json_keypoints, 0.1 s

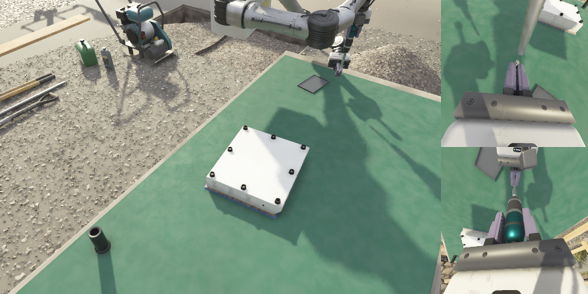R 490 49 309, -1 1 -100, 87 50 0, 31. L 486 64 113, 25 -92 -29, -96 -26 0, 2. Base. Camera 582 -1326 878, -33 63 -70, 89 46 -1
{"right": {"points": [490.6, 48.2, 429.3, 467.7, 36.5, 309.3, 512.1, 61.9, 309.2]}, "left": {"points": [455.5, 174.9, 147.8, 475.2, 61.2, 112.8, 496.3, 67.0, 112.9]}, "base": [0.0, 0.0, 0.000]}

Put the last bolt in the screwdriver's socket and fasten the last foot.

{"right": {"points": [490.5, 48.2, 424.3, 481.2, 44.2, 304.3, 498.6, 54.2, 304.3]}, "left": {"points": [455.7, 174.8, 147.9, 476.1, 61.4, 112.9, 495.8, 66.8, 113.0]}, "base": [0.0, 0.1, 0.000]}
